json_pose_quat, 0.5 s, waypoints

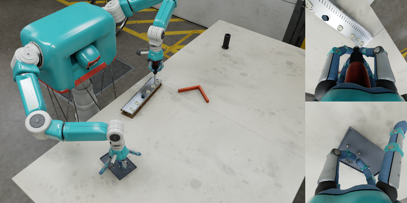R 556 -253 21, 6 -2 -100, -94 34 -7, 4, tips 0 -9 112, 94 0 110, 0 8 111, -93 0 111. L 353 244 154, -1 1 -100, -100 0 1, 23, tips 0 19 121, 18 0 121, 0 -17 121, -18 0 121. Base. Camera 1098 -713 1091, -45 56 -70, 78 63 0
{"right": {"position": [0.556, -0.253, 0.021], "rotation": [0.020, -0.572, 0.819, -0.028], "gripper": 0.004, "thumb": [0.000, -0.009, 0.112], "index": [0.094, 0.000, 0.110], "middle": [0.000, 0.008, 0.111], "ring": [-0.093, 0.000, 0.111]}, "left": {"position": [0.353, 0.244, 0.154], "rotation": [0.002, 0.706, -0.708, -0.007], "gripper": 0.023, "thumb": [0.000, 0.019, 0.121], "index": [0.018, 0.000, 0.121], "middle": [0.000, -0.017, 0.121], "ring": [-0.018, 0.000, 0.121]}, "base": [0.000, 0.000, 0.000]}

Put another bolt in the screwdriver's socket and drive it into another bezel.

{"right": {"index": [0.097, 0.000, 0.108], "ring": [-0.096, 0.000, 0.108]}, "left": {"position": [0.353, 0.244, 0.150], "rotation": [0.003, 0.706, -0.708, -0.009], "gripper": 0.008, "thumb": [0.000, -0.001, 0.108], "index": [-0.013, 0.000, 0.100], "middle": [0.000, 0.013, 0.100], "ring": [0.013, 0.000, 0.100]}}
